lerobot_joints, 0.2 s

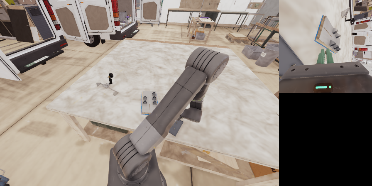R joints 61 55 91 66 66 -47, 400 -286 73, 69 48 -54, 51 21 83, 6. Torso joints 449. Base. Camera -87 -13 735, 73 -10 -68, -13 -99 0
{"j1.pos": 61.2, "j2.pos": 55.0, "j3.pos": 91.4, "j4.pos": 66.4, "j5.pos": 66.0, "j6.pos": -46.7, "grip.pos": 6, "t1.pos": 448.5, "forward.pos": 0.0, "left.pos": 0.0, "turn_left.pos": 0.0}

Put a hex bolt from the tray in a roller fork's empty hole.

{"j1.pos": 59.3, "j2.pos": 55.6, "j3.pos": 88.8, "j4.pos": 64.1, "j5.pos": 68.0, "j6.pos": -55.3, "grip.pos": 6, "t1.pos": 448.5, "forward.pos": 0.1, "left.pos": 0.2, "turn_left.pos": 0.0}
